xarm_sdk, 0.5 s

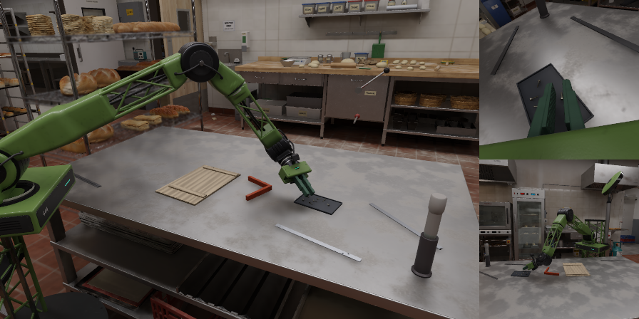R 1056 -46 39, 28 -83 -48, -95 -32 0, 13. Base. Camera 652 -1007 601, 14 92 -38, 99 -16 -3
arm.set_servo_cartesian([1056.3, -46.4, 39.5, 179.4, -61.1, -70.8])
arm.set_gripper_position(110)
base.move(0.0, 0.0, 0.0)

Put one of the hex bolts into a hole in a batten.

arm.set_servo_cartesian([1059.6, -45.3, 18.0, 179.5, -61.1, -69.6])
arm.set_gripper_position(80)
